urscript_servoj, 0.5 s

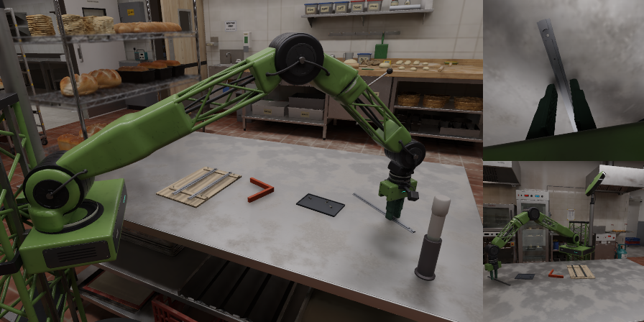R joints 4 62 73 0 46 -102, 1049 -76 1, 0 0 -100, -99 -13 0, 22. Torso joints 622. Base. Camera 355 -861 601, 21 90 -38, 97 -23 -3
servoj([0.0763, 1.0744, 1.2664, 0.0009, 0.8003, -1.7791])
rq_move(201)
set_torso([0.622])
set_base([0.000, 0.000, 0.0000])

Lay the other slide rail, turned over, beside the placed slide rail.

servoj([0.0760, 1.0800, 1.2665, 0.0006, 0.7938, -1.7789])
rq_move(226)
set_base([0.000, 0.000, -0.0001])
